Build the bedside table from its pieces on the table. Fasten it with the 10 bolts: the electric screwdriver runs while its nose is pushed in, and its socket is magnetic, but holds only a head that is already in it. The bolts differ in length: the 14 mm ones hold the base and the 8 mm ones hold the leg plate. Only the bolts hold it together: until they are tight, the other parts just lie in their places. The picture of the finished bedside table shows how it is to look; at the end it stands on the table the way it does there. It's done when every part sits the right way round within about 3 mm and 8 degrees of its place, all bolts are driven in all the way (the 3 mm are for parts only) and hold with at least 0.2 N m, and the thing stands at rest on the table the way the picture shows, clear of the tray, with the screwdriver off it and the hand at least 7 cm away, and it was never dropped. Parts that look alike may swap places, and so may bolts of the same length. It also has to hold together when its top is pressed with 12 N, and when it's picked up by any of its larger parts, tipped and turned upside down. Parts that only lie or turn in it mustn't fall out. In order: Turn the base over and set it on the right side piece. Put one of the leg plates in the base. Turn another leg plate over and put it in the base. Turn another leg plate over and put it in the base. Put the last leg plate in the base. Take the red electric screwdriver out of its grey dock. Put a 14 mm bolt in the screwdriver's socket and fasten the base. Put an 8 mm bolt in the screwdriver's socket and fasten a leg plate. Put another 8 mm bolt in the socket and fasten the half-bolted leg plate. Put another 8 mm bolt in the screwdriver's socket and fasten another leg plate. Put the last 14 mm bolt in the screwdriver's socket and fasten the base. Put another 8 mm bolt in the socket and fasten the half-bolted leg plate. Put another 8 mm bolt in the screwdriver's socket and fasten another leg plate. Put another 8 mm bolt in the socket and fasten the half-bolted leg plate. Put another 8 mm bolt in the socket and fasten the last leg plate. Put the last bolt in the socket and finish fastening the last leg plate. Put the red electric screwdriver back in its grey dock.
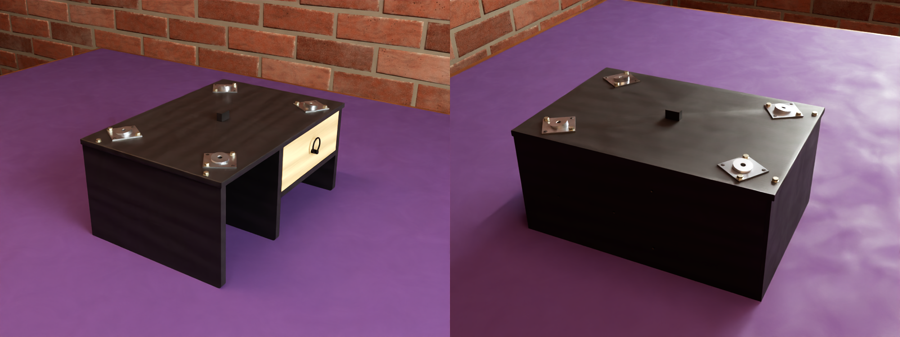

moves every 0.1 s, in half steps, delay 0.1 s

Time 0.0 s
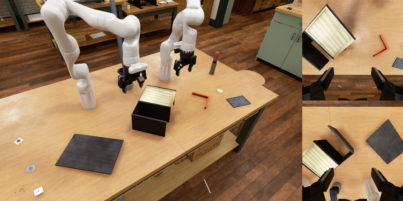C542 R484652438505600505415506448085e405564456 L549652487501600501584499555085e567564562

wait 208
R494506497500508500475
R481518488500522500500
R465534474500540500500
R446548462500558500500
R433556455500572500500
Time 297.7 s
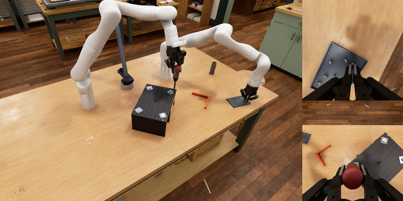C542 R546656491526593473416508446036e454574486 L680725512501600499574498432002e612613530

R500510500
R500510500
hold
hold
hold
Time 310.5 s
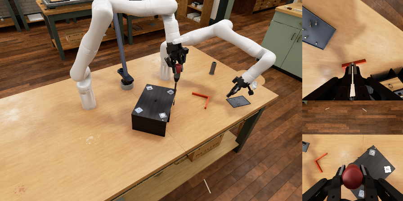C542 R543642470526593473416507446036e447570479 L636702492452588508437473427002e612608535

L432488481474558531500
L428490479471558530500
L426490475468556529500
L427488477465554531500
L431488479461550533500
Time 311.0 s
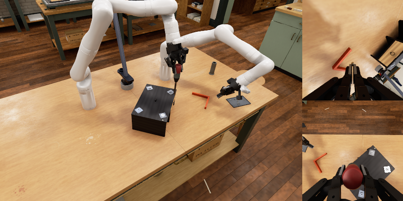C542 R543642470526592472416507445036e447570479 L618699484438577514422443473002e614614532

L428486479458548535500
L428486479455548535500
L424488479455548535500
L423484477454548537500
L421484474453548538500
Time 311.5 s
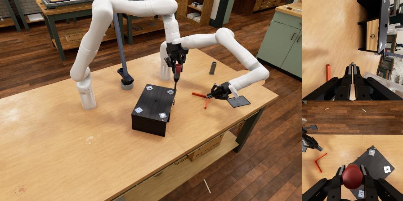C542 R543642470526592472416507445036e447570479 L597695478424562518446423534002e616621530

L423484474450546537500
L423484474446538538500
L427486477444532539500
L429486476444528539500
R500498500 L423484474442528540500
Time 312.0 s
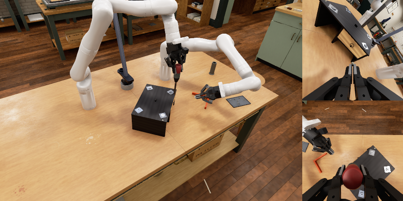C542 R543642470526592472416507445036e447570479 L574689471412543523496447585002e619630527

L422484475442528540500
L422488475442528540500
L420494485452524534500
L422500496466518526500
L435504502479510516500e502522496
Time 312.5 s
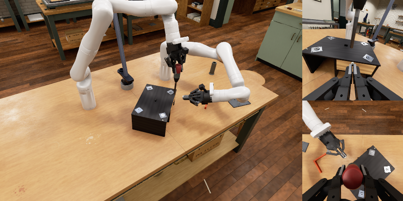C542 R543642470526592472417507445036e447570479 L553685467408526528528494596002e618642522

L449510508
L472508507498500501500
hold
hold
hold
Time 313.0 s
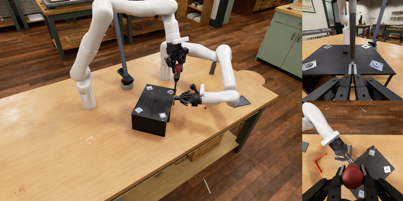C542 R543642470526593472416507445036e447570479 L546687469407524529530500595002e619643522

hold
hold
hold
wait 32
R500510500 L498510501
R500528500 L498524501
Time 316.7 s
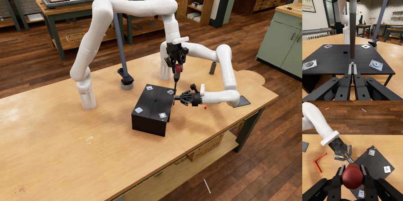C542 R543643470526592472416507445036e447570479 L546687469407524529529499596002e619643522

R500542500 L498534501
R502542499 L500534500
R500532500 L500526500
R500524500 L500518500
R498516501 L499508498
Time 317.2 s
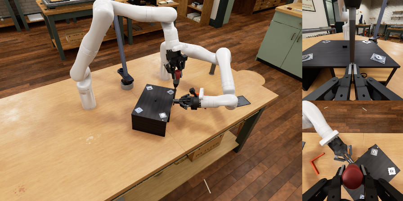C542 R544653470526592472416507445036e448571478 L546695469407524529529499596002e619648521

R500510500 L500506500
R500508500
R500508500
R500510500
R498510501
